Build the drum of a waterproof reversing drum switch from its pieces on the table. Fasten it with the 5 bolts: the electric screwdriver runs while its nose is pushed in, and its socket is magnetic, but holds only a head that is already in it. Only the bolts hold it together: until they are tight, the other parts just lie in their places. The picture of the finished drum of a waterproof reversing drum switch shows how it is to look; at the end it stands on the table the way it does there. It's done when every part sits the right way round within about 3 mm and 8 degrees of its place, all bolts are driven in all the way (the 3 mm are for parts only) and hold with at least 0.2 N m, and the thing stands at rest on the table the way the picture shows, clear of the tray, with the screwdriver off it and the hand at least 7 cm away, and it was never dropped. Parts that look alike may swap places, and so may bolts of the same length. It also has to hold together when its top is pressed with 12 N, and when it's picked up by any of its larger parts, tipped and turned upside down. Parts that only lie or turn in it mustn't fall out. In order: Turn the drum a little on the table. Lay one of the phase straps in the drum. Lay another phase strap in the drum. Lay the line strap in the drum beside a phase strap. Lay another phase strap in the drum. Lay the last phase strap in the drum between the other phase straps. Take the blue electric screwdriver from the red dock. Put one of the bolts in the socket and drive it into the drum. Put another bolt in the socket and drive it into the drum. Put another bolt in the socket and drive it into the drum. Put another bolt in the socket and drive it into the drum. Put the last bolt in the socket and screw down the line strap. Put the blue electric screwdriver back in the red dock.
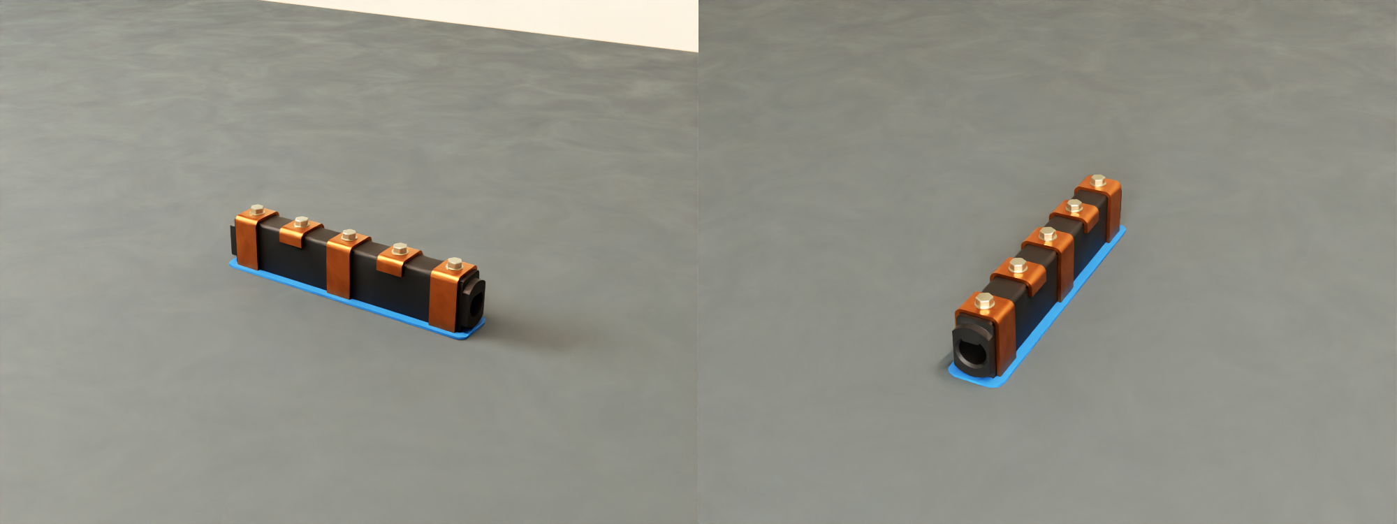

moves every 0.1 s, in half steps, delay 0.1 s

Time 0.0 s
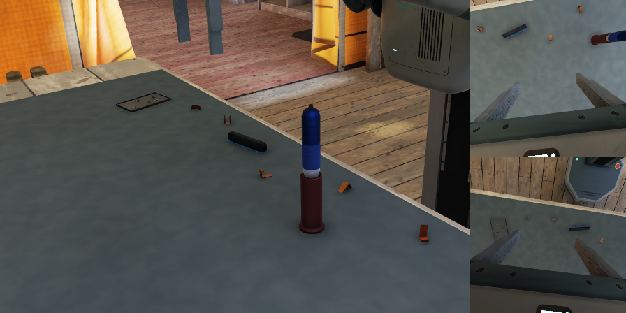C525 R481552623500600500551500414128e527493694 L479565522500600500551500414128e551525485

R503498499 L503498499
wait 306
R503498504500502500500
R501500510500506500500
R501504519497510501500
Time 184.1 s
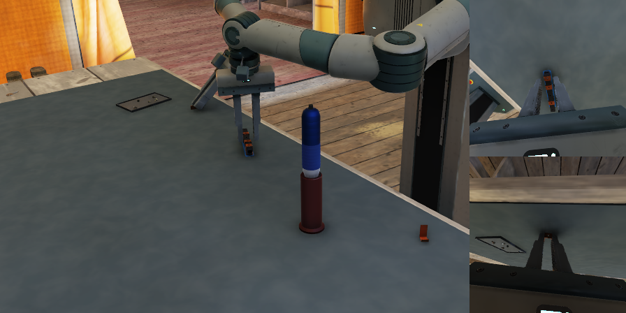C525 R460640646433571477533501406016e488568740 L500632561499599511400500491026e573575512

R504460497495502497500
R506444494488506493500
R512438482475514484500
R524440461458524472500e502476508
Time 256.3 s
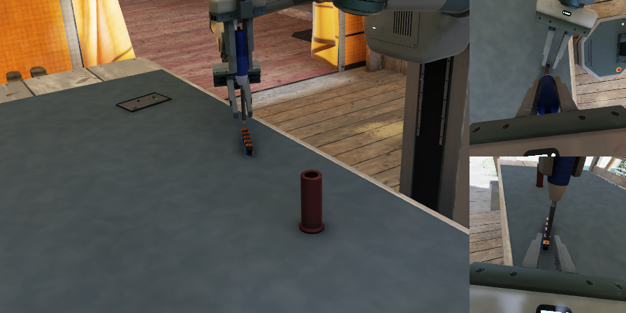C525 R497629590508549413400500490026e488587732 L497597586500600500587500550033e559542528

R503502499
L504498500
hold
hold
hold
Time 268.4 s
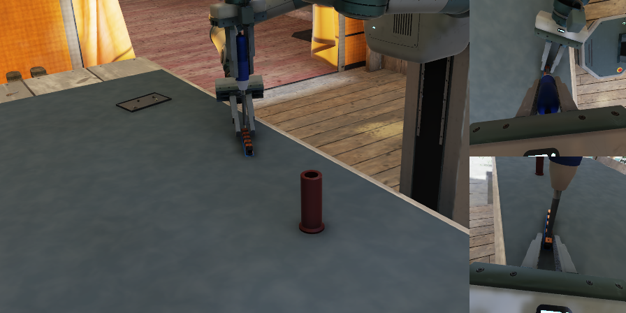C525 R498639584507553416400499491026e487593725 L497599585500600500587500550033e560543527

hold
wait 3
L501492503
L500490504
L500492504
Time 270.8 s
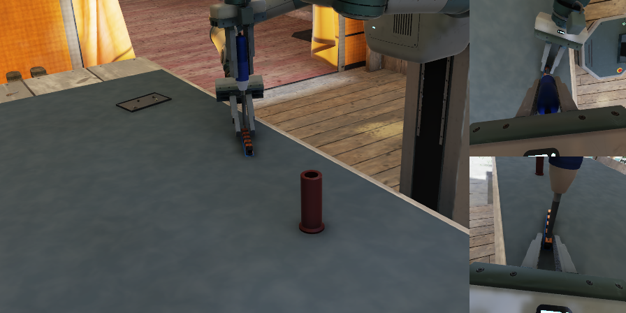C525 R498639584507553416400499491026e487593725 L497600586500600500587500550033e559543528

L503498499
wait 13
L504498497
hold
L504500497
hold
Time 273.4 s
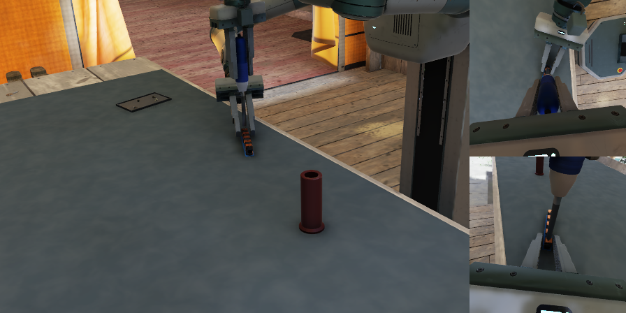C525 R498639584507553416400499491024e487593725 L497601587500600500587500550033e559544528

L502506496
R504498500500498500493 L502508496
L502508496
L503508495
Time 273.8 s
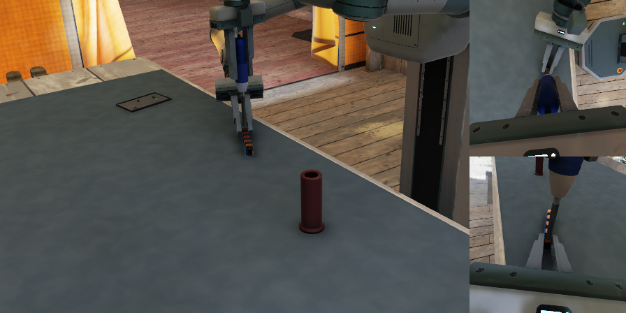C525 R498638584507553416400499491016e487592725 L497601586500600500587500550033e559544528

L504510497
R504500500500500500495
L504504502
L503504504
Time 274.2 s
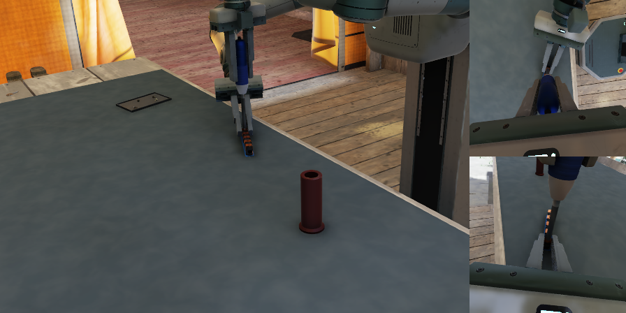C525 R498638584508553415400499491016e487592725 L497602586500600500587500550033e559545528

R504502500 L503506504
L504506502
L503506499
L504506497
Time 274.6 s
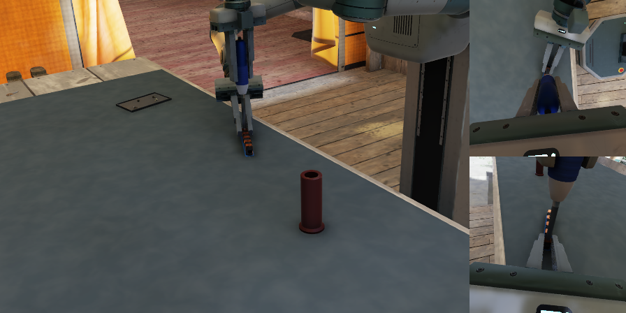C525 R498638584508553415400499491016e487592725 L497602586500600499587501550033e559545528

hold
hold
hold
hold
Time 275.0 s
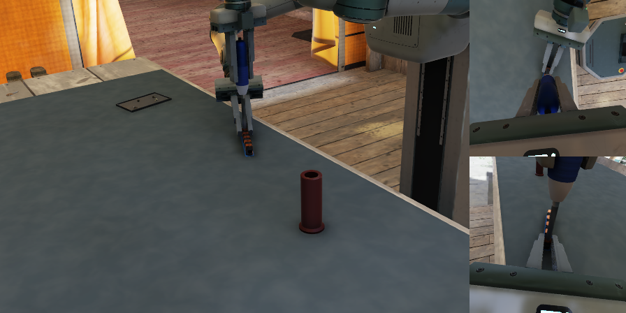C525 R498638584508553415400499491016e487593725 L497603586500600500587501550033e559545528

hold
hold
hold
hold
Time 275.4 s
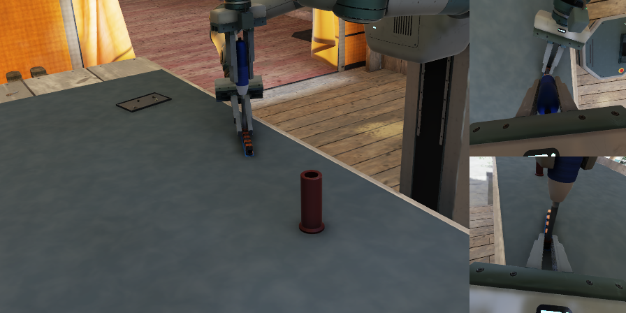C525 R498638584508552415400499491016e487593725 L497603586500600500587500550033e559545528

hold
hold
hold
hold
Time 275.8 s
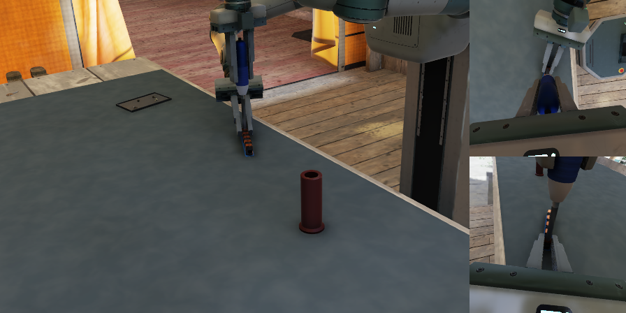C525 R498638584508553415400499491016e487593725 L497603586500600500587500550033e559545528

hold
hold
hold
hold
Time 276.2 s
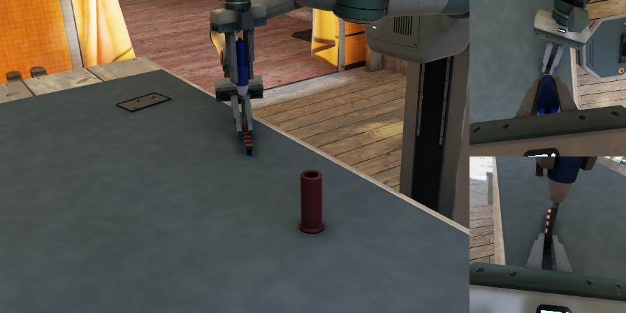C525 R498638584508553415400499491016e487593725 L497603586500600500587500550033e559545528

hold
hold
hold
hold
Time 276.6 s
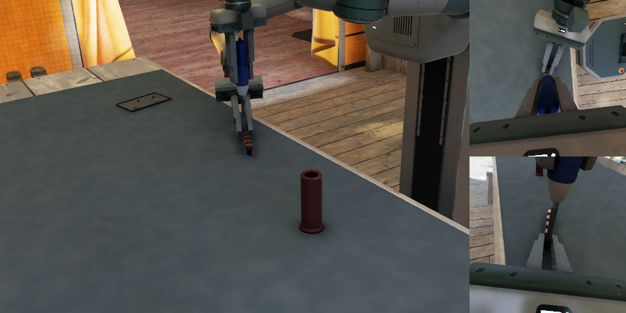C525 R498638584508553415400499491016e487592725 L497603586500600500587500550033e559545528

hold
R504502500503500499515
R504500500502500501510 L503498499
L503492499
R503496499500500500500 L503488499
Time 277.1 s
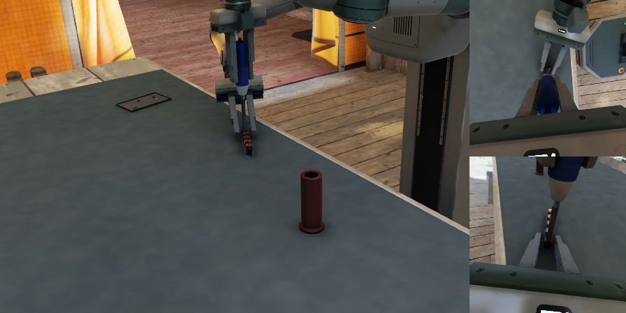C525 R498639584508553416400500491029e487593725 L497603586500600500587500550033e559545528

L503486499
R503496499 L504482500
L504482502
hold
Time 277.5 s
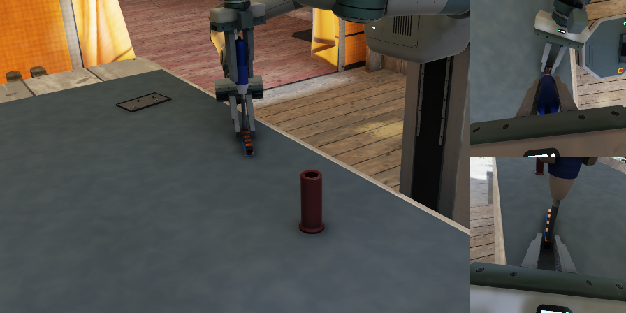C525 R498639584508553416400500491026e487592725 L497602586500600500587500550033e559544528

L502496501
hold
L503498495
hold
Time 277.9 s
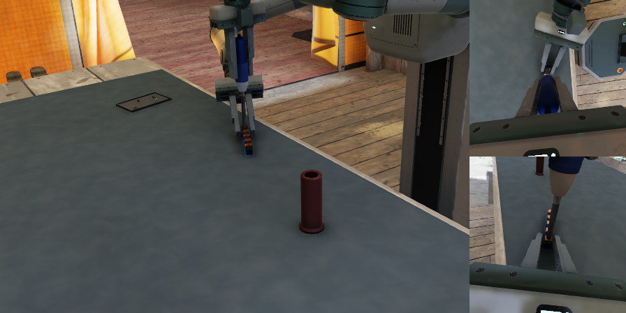C525 R498638584508553416400500491026e487592725 L497601586500600500587500550033e559544528

L504498493
hold
R503500499500500500495 L503500495
L502500496
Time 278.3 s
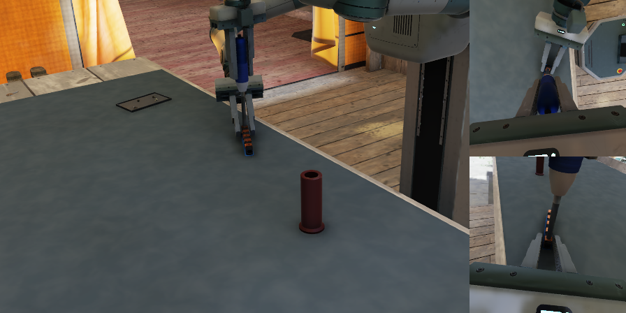C525 R498638584508553416400500491026e487592725 L497601586500600501587499550033e559544527

R503498499500500500492 L502500501
R503498499 L502504501
R503498499500500500493 L504508502
L504512502
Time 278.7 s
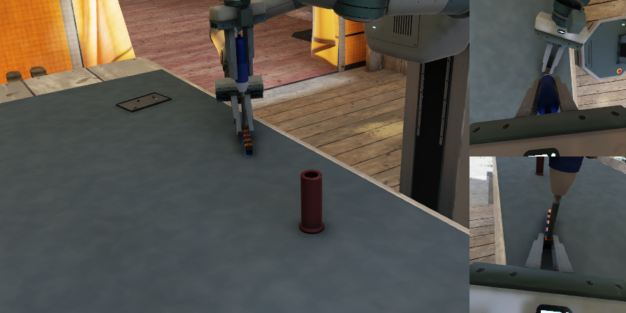C525 R498639584508553416400500491018e487592725 L497601586500600501587499550033e559544528

L504512502
L502510501
R503498499500500500495 L502510501
L501510498
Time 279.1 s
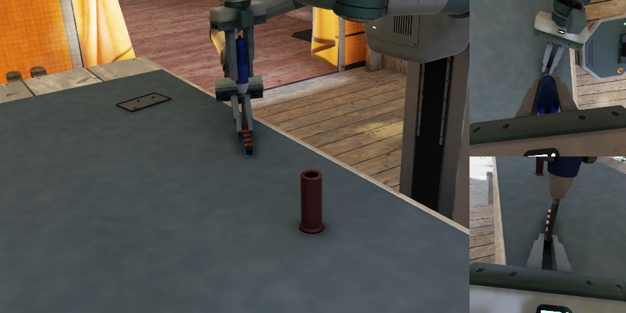C525 R498639584508553416400500491016e487592725 L497602586500600500587500550033e559544528

R503500499 L503510495
L503510495
L503512495
hold
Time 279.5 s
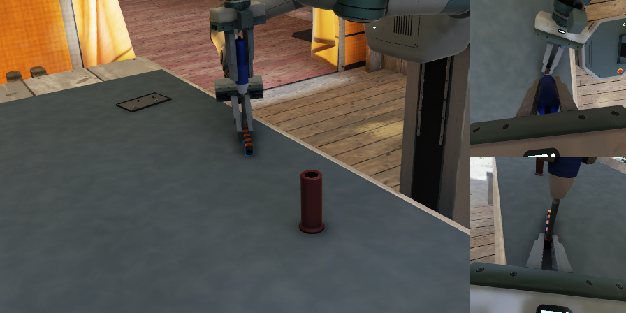C525 R498639584508553416400500491016e487593725 L497602586500600501587500550033e559545528

L503514499
hold
hold
hold
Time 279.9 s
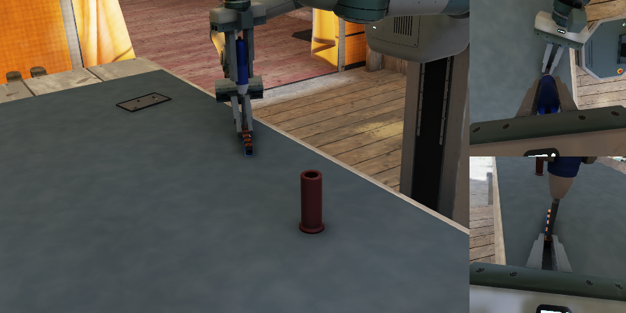C525 R498639584508553415400500491016e487593725 L497602586500600501587500550033e559545528

hold
hold
hold
hold
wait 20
